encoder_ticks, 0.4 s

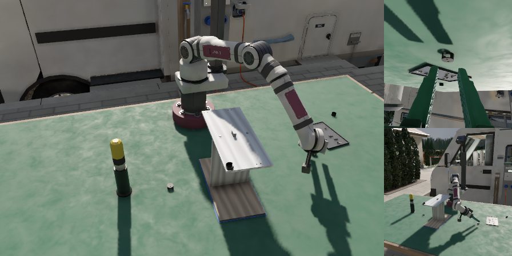R joints -23 70 63 20 91 -162, 347 332 38, -53 54 -65, -72 -69 1, 29. Camera 1079 -308 745, -78 22 -58, 27 96 0
1788,2843,2766,2271,3085,210,29

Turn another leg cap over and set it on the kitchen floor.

1790,2857,2766,2289,3071,203,29
